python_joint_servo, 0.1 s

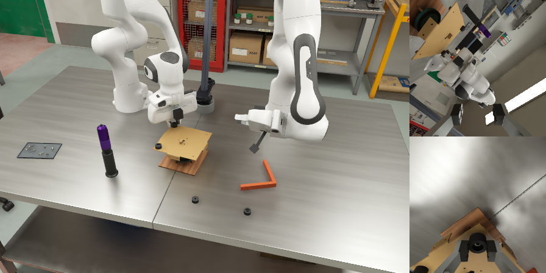R joints 55 1 -3 157 1 22 6, 306 -49 876, 0 0 -100, -71 71 0, 24. L joints 61 9 -74 155 81 102 -25, 400 222 999, -1 -100 0, 71 -1 71, 42. Camera 1357 330 1653, -77 -19 -61, -24 97 1
right.servo_j([0.963, 0.019, -0.060, 2.740, 0.014, 0.381, 0.106])
right.gripper.move(0.024)
left.servo_j([1.066, 0.155, -1.285, 2.709, 1.422, 1.789, -0.432])
left.gripper.move(0.042)

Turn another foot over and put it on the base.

right.servo_j([0.963, 0.024, -0.060, 2.740, 0.014, 0.376, 0.104])
right.gripper.move(0.000)
left.servo_j([1.068, 0.152, -1.287, 2.709, 1.420, 1.786, -0.432])
